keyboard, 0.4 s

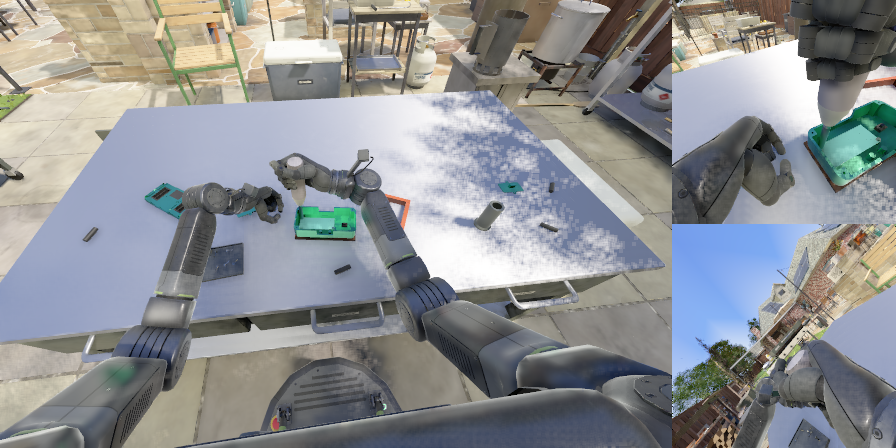R -140 379 404, -81 -9 -58, -55 -20 81, 0, tips 37 65 102, 19 34 73, 5 32 73, -8 28 70, -21 28 67. L -156 566 449, 49 87 -8, -14 -1 -99, 1, tips 18 -35 107, 18 -58 108, 6 -43 74, -10 -40 66, -21 -39 59. Base. Head -7 50. Camera 590, 1 80 60, 100 -1 0

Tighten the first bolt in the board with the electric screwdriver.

R> thumb 0 -1 1 L> x1
